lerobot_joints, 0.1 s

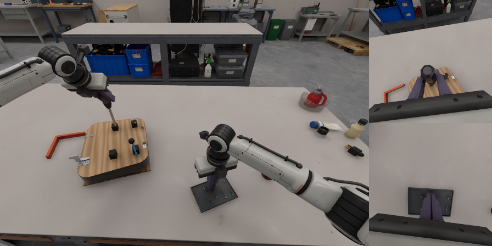R joints 50 20 -65 86 52 -95 38, 467 -88 16, 0 0 -100, 31 -95 0, 2. L joints 82 45 -76 72 65 -63 29, 714 336 236, 60 0 -80, 0 -100 0, 31. Torso joints 378. Base. Camera 155 3 595, 75 2 -66, 3 -100 0
{"right_j1.pos": 50.3, "right_j2.pos": 19.6, "right_j3.pos": -64.7, "right_j4.pos": 85.9, "right_j5.pos": 52.0, "right_j6.pos": -95.3, "right_j7.pos": 37.8, "right_grip.pos": 1, "left_j1.pos": 81.6, "left_j2.pos": 45.2, "left_j3.pos": -75.6, "left_j4.pos": 71.9, "left_j5.pos": 64.9, "left_j6.pos": -62.9, "left_j7.pos": 28.6, "left_grip.pos": 24, "t1.pos": 378.2, "forward.pos": 0.0, "left.pos": 0.0, "turn_left.pos": 0.0}

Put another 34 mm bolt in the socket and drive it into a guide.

{"right_j1.pos": 50.3, "right_j2.pos": 19.6, "right_j3.pos": -64.7, "right_j4.pos": 86.0, "right_j5.pos": 52.0, "right_j6.pos": -95.3, "right_j7.pos": 37.8, "right_grip.pos": 0, "left_j1.pos": 81.6, "left_j2.pos": 45.4, "left_j3.pos": -75.6, "left_j4.pos": 72.4, "left_j5.pos": 64.8, "left_j6.pos": -63.0, "left_j7.pos": 28.8, "left_grip.pos": 17, "t1.pos": 378.3, "forward.pos": 0.0, "left.pos": 0.0, "turn_left.pos": 0.0}
